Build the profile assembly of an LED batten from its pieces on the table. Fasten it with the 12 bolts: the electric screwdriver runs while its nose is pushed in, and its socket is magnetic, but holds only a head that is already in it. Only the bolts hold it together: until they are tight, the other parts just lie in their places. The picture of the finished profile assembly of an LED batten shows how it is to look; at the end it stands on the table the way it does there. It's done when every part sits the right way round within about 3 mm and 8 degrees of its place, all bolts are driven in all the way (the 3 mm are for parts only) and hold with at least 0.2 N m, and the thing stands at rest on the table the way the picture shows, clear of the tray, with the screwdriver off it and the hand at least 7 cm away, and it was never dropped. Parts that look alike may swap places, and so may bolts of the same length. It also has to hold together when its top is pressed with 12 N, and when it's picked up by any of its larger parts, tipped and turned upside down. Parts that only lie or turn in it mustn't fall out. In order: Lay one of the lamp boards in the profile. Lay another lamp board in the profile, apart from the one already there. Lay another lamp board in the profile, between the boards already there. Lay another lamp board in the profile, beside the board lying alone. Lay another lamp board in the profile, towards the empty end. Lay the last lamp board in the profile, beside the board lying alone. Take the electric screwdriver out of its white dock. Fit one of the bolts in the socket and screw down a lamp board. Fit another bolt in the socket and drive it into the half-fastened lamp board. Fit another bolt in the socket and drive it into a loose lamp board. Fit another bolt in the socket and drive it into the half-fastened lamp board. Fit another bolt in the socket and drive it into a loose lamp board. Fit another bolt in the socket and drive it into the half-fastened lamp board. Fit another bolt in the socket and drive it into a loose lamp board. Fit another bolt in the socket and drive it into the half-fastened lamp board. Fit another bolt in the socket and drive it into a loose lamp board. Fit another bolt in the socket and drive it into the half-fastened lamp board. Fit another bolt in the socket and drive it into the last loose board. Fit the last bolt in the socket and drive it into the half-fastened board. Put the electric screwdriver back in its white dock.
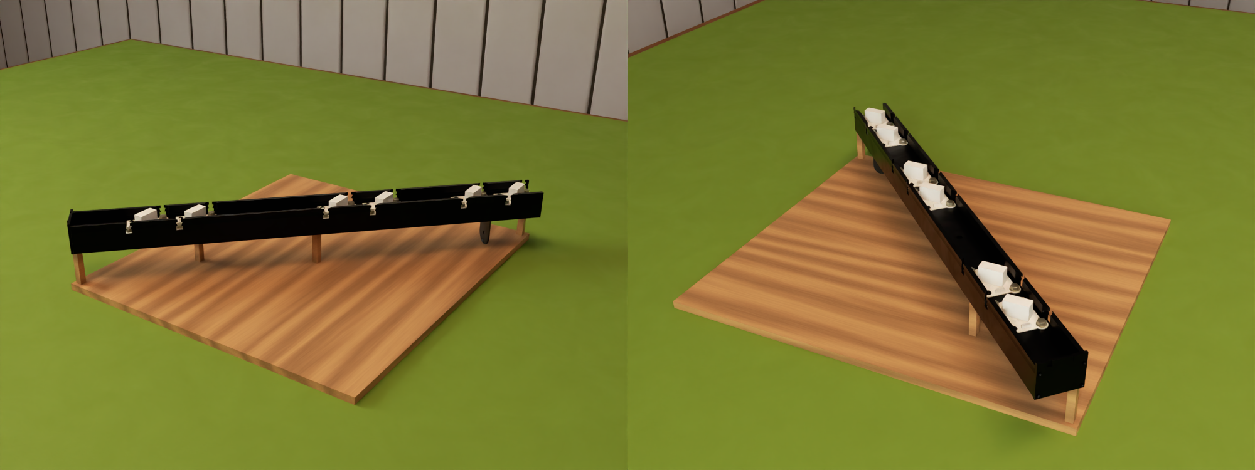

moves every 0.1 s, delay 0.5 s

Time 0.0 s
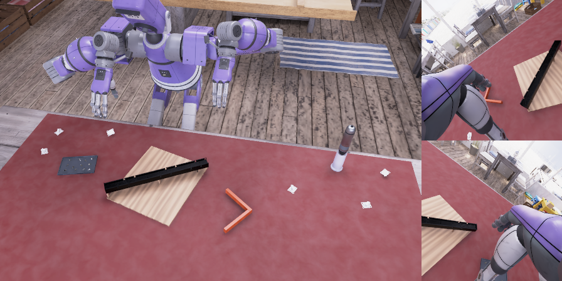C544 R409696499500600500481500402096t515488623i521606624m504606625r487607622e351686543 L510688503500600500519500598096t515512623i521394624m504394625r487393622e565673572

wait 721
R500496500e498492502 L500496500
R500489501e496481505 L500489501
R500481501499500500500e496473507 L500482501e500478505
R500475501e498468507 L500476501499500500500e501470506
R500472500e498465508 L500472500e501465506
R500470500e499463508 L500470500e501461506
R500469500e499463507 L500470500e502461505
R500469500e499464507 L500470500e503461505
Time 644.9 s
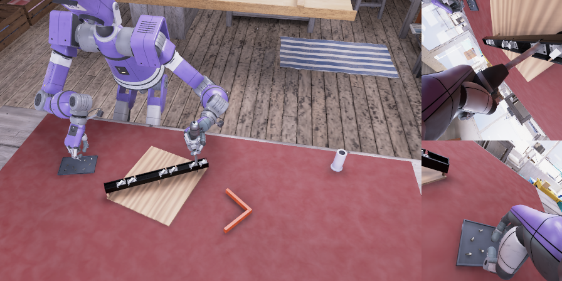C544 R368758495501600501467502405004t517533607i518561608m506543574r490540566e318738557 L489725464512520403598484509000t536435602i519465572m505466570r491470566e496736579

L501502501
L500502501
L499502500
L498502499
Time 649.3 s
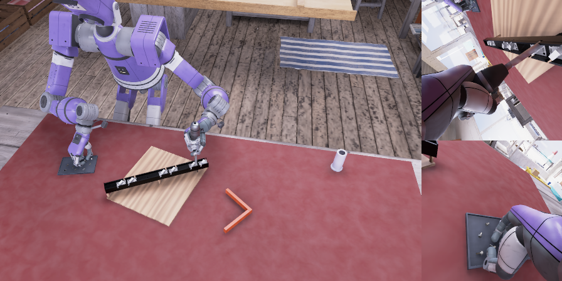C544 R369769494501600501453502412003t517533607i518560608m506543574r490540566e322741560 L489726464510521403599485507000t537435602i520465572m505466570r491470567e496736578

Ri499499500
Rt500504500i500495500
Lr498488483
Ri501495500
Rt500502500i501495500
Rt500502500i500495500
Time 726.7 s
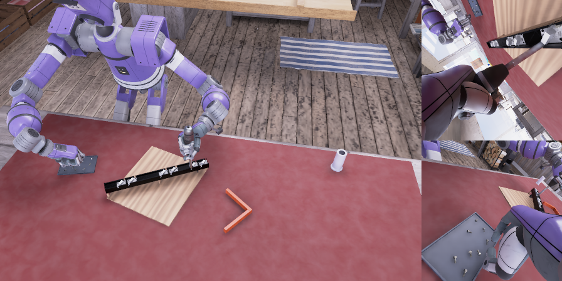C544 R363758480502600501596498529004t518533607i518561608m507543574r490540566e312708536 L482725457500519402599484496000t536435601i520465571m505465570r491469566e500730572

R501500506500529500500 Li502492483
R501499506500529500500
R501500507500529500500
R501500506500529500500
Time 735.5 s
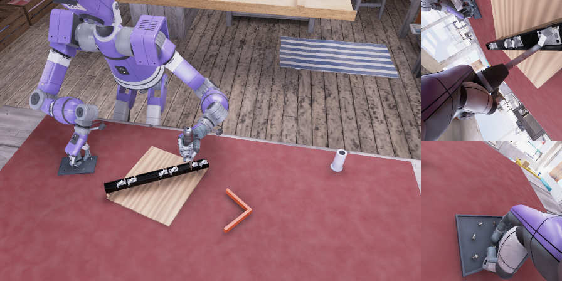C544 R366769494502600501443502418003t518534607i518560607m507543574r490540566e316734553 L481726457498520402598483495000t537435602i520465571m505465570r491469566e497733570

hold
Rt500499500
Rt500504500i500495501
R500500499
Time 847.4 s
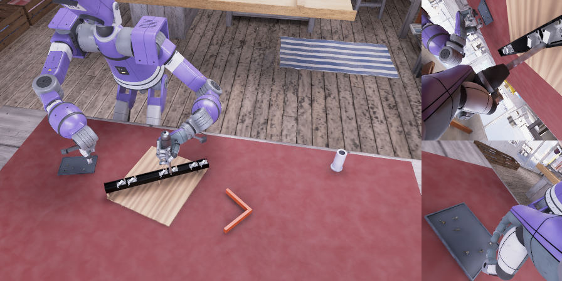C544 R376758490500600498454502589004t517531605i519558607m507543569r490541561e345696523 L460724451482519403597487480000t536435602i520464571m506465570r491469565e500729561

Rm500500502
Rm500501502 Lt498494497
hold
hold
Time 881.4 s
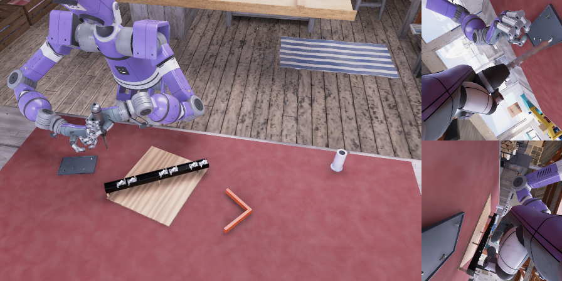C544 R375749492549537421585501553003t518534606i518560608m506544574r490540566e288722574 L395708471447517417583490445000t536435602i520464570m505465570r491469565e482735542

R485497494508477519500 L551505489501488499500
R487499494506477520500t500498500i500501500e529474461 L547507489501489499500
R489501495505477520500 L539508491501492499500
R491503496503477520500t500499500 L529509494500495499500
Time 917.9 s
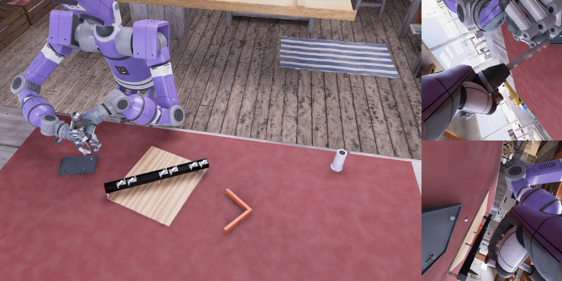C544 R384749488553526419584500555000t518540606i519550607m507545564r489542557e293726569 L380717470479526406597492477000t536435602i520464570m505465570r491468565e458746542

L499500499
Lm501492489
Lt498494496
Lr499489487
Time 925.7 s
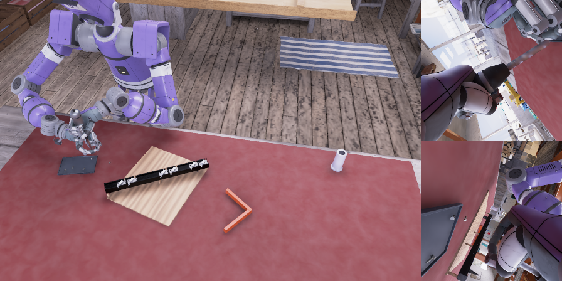C544 R384749488553526419584500555000t518540606i519550607m507545564r489542557e293726569 L380714470479526406597492477000t536435602i519464570m506465569r491468565e457745540

hold
Lr498489488
hold
hold
hold
hold
hold
hold
Lm500492489
Lr499489488
Li502493485
hold
hold
Lr500489487
hold
hold
hold
hold
hold
hold
hold
Lr499489488
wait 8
Lr498489487
hold
hold
hold
hold
hold
Lr499489488
hold
hold
hold
hold
hold
hold
hold
Lr500489488
hold
hold
hold
hold
hold
hold
hold
Lt499494496
Lr499489487
hold
hold
hold
hold
Lt498495497
Lr498489488
hold
hold
hold
hold
hold
L500499501t497495497r499489488
R498499502t500503499i500499499m500499501r501500501 L500491501
R495499504t500499499i500504500m500498504r501499505 L500481501
R490497506t500495500i499509500m500497506r501497507 L500475501
R485495507t500493501i499509501m500500507r500498507e489493509 L500474500e490491482
R487487507t500495501 L500483500
R492476505m500501504 L499492500
R497476502 L500498500
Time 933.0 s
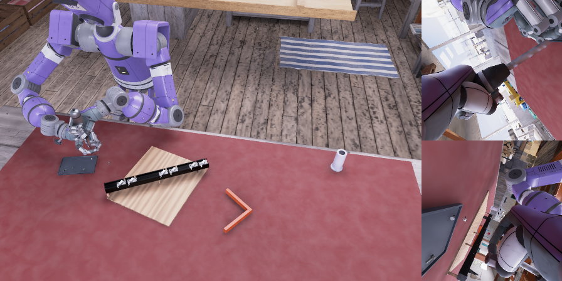C544 R383749488553526419584500555000t518540606i519550607m507545565r490542557e293726570 L380712470479526406597492477000t536435602i520464570m505465569r491468565e457744539

R499483500
R500490500 Lr500489488
hold
hold
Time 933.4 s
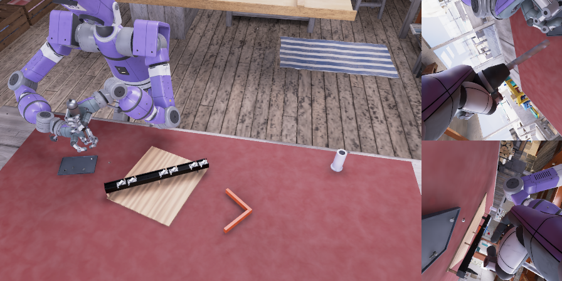C544 R378745491553526419584500555002t518534607i518559608m507543572r490540565e288723573 L380703470479526406597492476000t536435601i520464570m505465569r491468565e454740532

hold
hold
hold
B500502500
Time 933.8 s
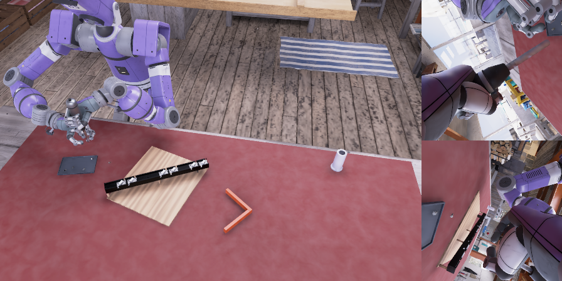C544 R377738491553526419584500555002t518534607i518560608m507543574r490540566e286719573 L380702470479526406597492477000t536435601i520464570m505465569r491468565e453740532

B499505500
Lr499489487 B497508500
B496512500
B496516500
B495519500
B494522500
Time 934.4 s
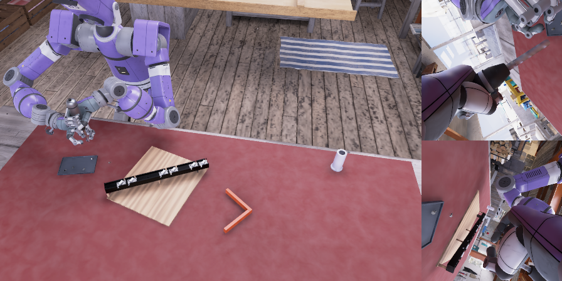C544 R377737491553526419584500555002t518534607i518560608m507543574r490540566e286719573 L380702470480526406597492477000t536435601i520464570m505465569r491468565e454740532

B494525500
B493528500
Lr498489488 B492530499
B491532499
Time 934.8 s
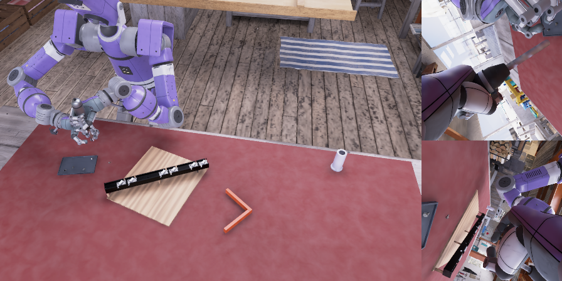C544 R383737492553526419584500555002t518534607i518560608m507543574r490540566e291719573 L385702470480526406597492477000t536435601i520464570m505465569r491468565e459740532

B491534500
B491536500
B490537500
B490537500
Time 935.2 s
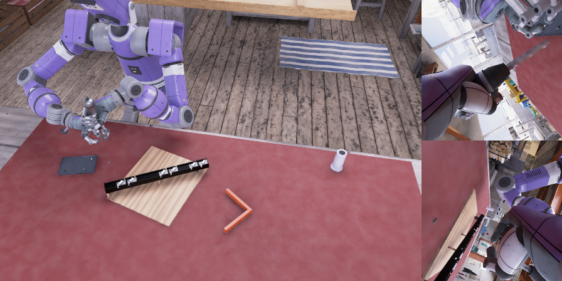C544 R394737492553526419584500555002t518534607i518560608m507543574r490540566e303719573 L396702471480526406597492477000t536435601i520464570m505465569r491468565e470740532

B490538500
Lr499489488 B490538500
Lm500492488 B490538500
B490538499
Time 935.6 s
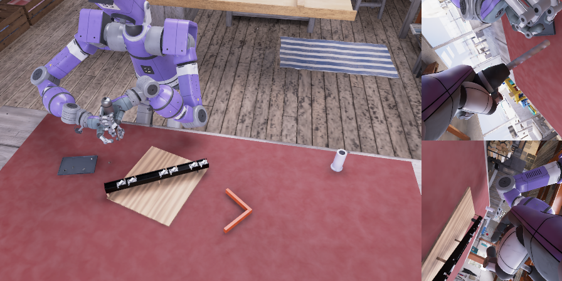C544 R409737493553526419584500555002t518534607i518560608m507543574r490540566e318719574 L411702471479526406597492476000t536435601i520464570m505465569r490468565e485740533

B490537499
B490535500
B491533500
Lm500492489 B492531500
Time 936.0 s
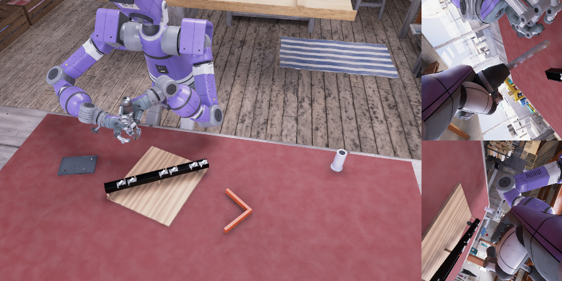C544 R426737494553526419584500555002t518534607i518560608m507543574r490540566e335719575 L429702472479526406597492476000t536435601i520464570m505465569r491468565e503740534

Lr500489488 B493529500
B493526500
B493524500
B494521500
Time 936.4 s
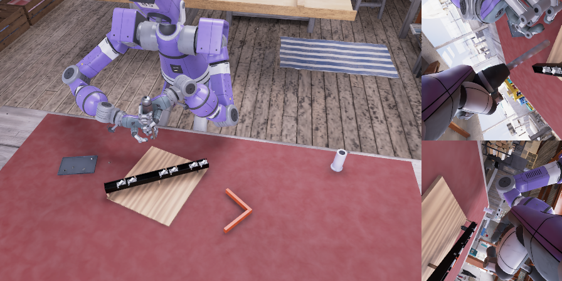C544 R443737495553526419584500555002t518534607i518560608m507543574r490540566e352719576 L446702473479526406597492476000t536435601i520464570m505465569r491468565e520740535

B496517500
B497514500
B497510500
B498507500
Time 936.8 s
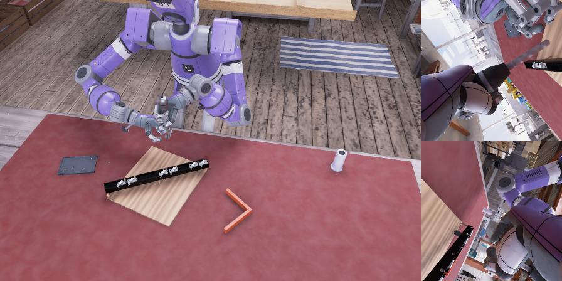C544 R457737495553526419584500555002t518534607i518560608m507543574r490540566e365719577 L459702473479526406597492476000t536435601i520464570m505465569r491468565e533740535

Lr499489488
hold
hold
hold
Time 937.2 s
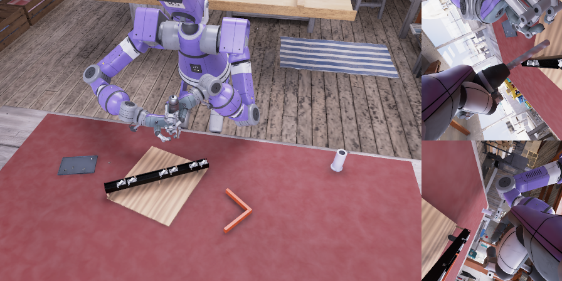C544 R465737495553526419584500555002t518534607i518560608m507543574r490540566e374719577 L467702474479526406597492476000t536435601i520464570m505465569r491468565e541740535

hold
hold
hold
Lt498494497
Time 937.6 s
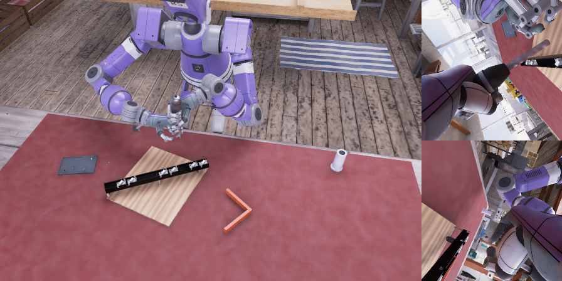C544 R467737495553526419584500555002t518534607i518560608m507543574r490540566e375719577 L469702474479526406597492476000t536435601i520464570m505465569r491468565e543740536

Lr498489488
hold
hold
hold
hold
hold
Lm500491490
Lr499489488
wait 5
Lm500492489r500489487
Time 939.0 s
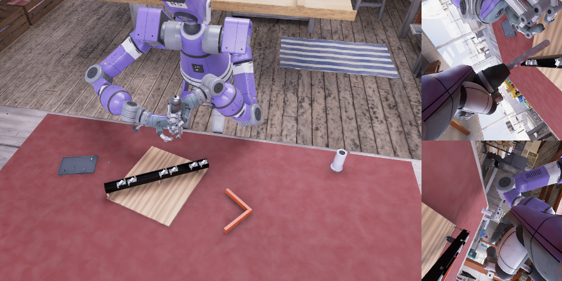C544 R467737496553526419584500555002t518534607i518560608m507543574r490540566e375719577 L469702474479526406597492476000t536435602i520464570m505465569r491468565e543740536

hold
hold
hold
hold
hold
hold
hold
Lr499489488
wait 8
Lt498494496r498489487
hold
hold
hold
Lm501492489
hold
Lr499489488
hold
Lm500492489
hold
hold
hold
hold
R499500500501501500500
R493500500503504502500
R486500499506507504500 Lr500489488
R476501499511513506500
R467502499515518507500
R463502499517520507500
R460503498520522506500
R460504497521523504500
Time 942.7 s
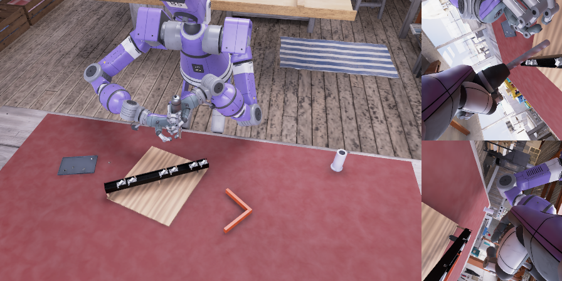C544 R464738495549530418586500551002t518534607i518560608m507543574r490540566e374717577 L469702474479526406597492476000t536435602i520464570m506465569r491468565e543740536

R460504497521523503500 Lt497495497
R459503496521522501500
R459503495520522499500e497488502 Lr499489488
R460505495520523497500
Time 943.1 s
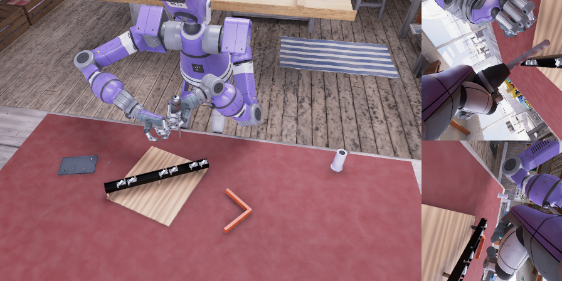C544 R449739495522552418597500526002t518534607i518560608m507543574r490540566e367703579 L469702474479526406597492476000t536435602i520464570m506465569r491468565e543740536

R461506495520522496500
R459505494520522495500 Lm499492489
R459505494519522493500i500501500
R460509494518522491500
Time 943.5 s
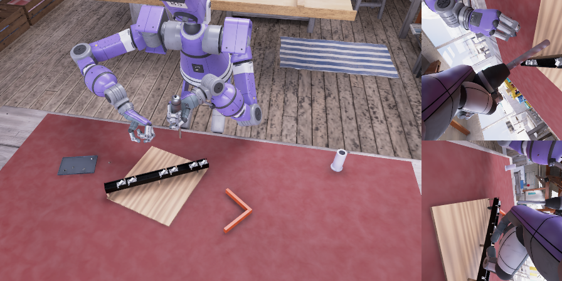C544 R429742494495576436600500492002t518534607i518560608m507543574r490540566e364696582 L469702474479526406597492476000t536435602i520464570m506465569r491468565e543740536

R463515495517522490500 Lr498489487
R470524496516521489500 Lm500492489
R477527496513519490500 Lt498495497
R485522497509514492500e503505493
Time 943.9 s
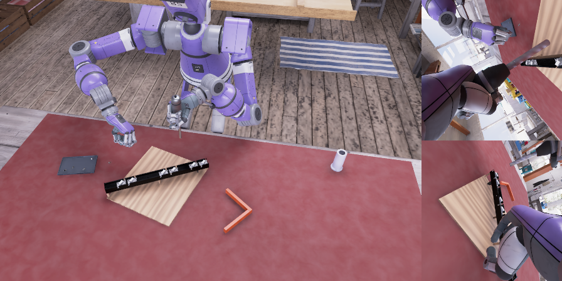C544 R411745493484593466591501459002t518534607i518560608m507543574r490540566e363692582 L469702474479526406597492476000t536435602i520464570m505465569r491468565e543740536

R492514498505509495500
R496506499
Lm501492489r499489488
hold
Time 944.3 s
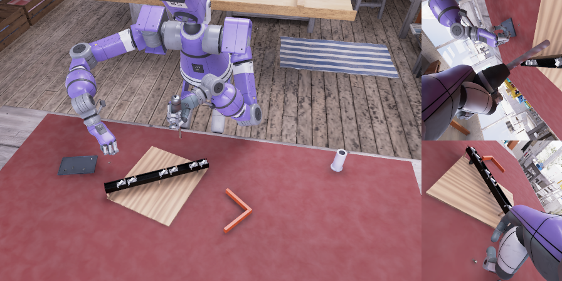C544 R397754492494600495574501432003t518534607i518561608m507543574r490540566e364694580 L469702474479526406597492476000t536435602i520464570m505465569r490468565e543740536

hold
hold
hold
Lr500489488
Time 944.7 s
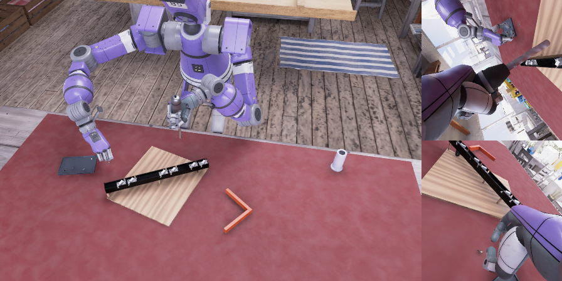C544 R394759491500600502565501424003t518534607i518561608m507543574r490540566e365696578 L469702474479526406597492476000t536435602i520464570m506465569r491468565e543740535

hold
hold
Li502493486
Lm500492489
hold
hold
hold
Lr499489487
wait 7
Lm499492489r498489488
Lt499495497
hold
hold
Re502507501
Re503514502 Lm500492489
Re504517502
Re504518502
R500500500e505517502 Lt498495497m501492489r499489487
Re506518501
Re507518501
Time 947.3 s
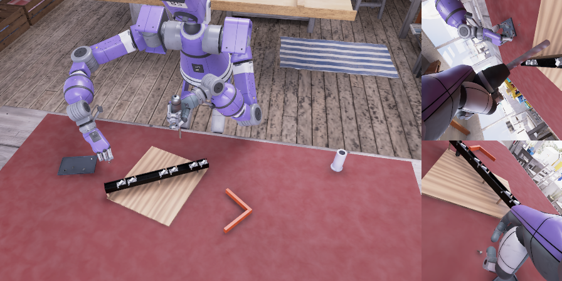C544 R394759491500600501566501425003t518534607i518561608m507543574r490540566e365697578 L469702474479526406597492476000t537435602i520464570m505465569r490468565e543740536

Re508520501
Re508517500
Lr500489488
hold
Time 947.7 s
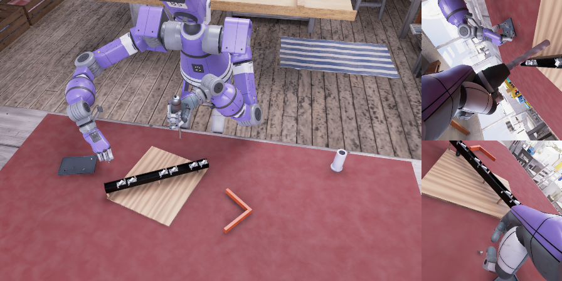C544 R394759491500600501566501425003t518534607i518561608m507543574r490540566e367704579 L469702474479526406597492476000t537435602i520464570m506465569r491468565e543740535

Lt497495497
hold
hold
hold
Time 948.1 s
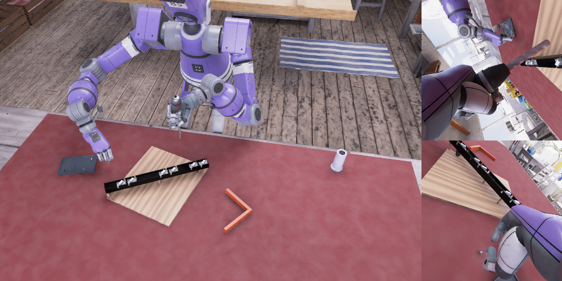C544 R394759491500600501566501425003t518534607i518561608m507543574r490540566e371712580 L469702474479526406597492476000t537435602i520464570m506465569r491468565e543740535

Li501493485m500492488
Lr499489488
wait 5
Lm499492489
hold
Lr498489488
hold
Lm500492489
hold
hold
Lr499489488
Lt498494497m501492489
R500501501i500499500
R501503501500501500500 Li502493486
R501505501
R502506501500501500500 Lr500489488
R502506501
R501506501500501500500
R501505501500502500500
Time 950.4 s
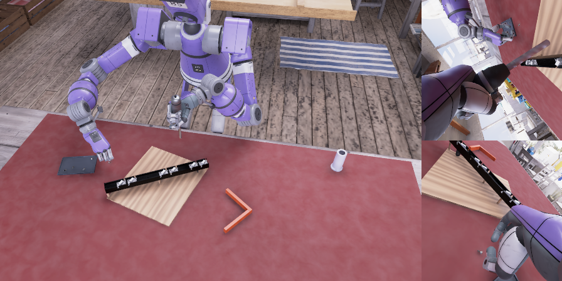C544 R394759491499600501566501425003t518534607i518561608m507543574r490540566e371713580 L469702474479526406597492476000t536435602i519464570m506465569r491468565e543740536

R501505501
R501506501500501500500
R501506501500501500500
R501505501500501500500 Lm500491490
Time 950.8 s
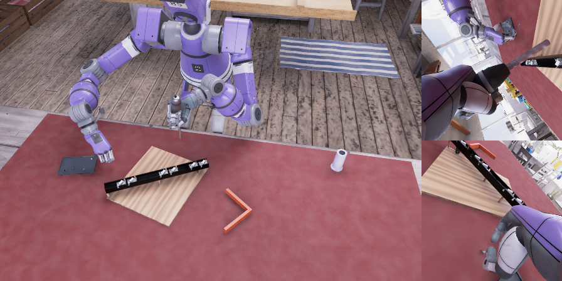C544 R394761491499600502564502424003t518534607i518560608m507543574r490540566e371714580 L469702474479526406597492476000t536435602i520464570m506465569r491468565e543740536

R501505501500501500500
R501506501500501500500
R500506501500501500500 Lr499489487
R500506500
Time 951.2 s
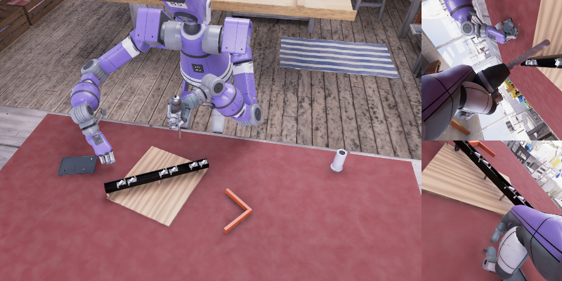C544 R395764492500600502563501422003t518534607i518560608m507543574r490540566e371715581 L469702474479526406597492476000t536435602i520464570m506465569r491468565e543740536

R500506500
R500504500 Li502493485
R500503500
hold
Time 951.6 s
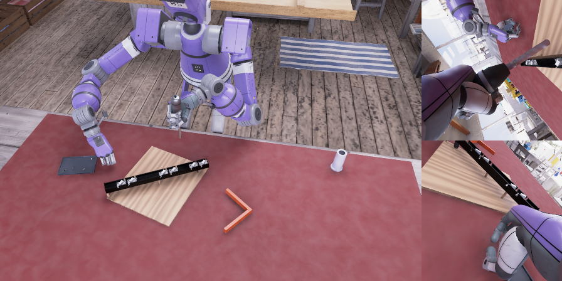C544 R395766492500600502562502421003t518534607i518560608m507543574r490540566e372716582 L469702474479526406597492476000t536435602i520464570m506465569r491468565e543740536

R500502499
R500502499 Lm499492489r498489487
R500502500
R500503500
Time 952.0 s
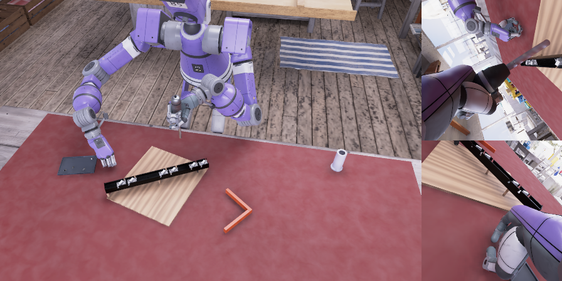C544 R395769492500600502561502421003t518534607i518560608m507543574r490540566e372716582 L469702474479526406597492476000t536435602i520464570m506465569r491468565e543740536

R500500500i499501500 Lm500492489
Lt498494496
Ri499501501
Lr499489488
